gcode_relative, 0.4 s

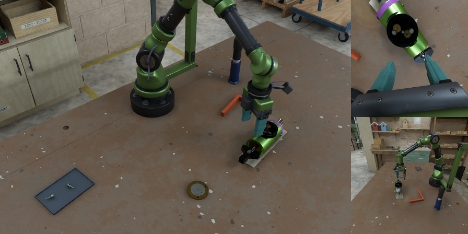R 404 88 120, 0 0 -100, 94 -34 0, 65. Camera 884 -635 871, -58 49 -65, 65 76 0

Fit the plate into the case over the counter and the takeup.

G91 G1 X5.6 Y-88.4 Z-4.5 A0.1 B-0.1 C-25.0 S77.6
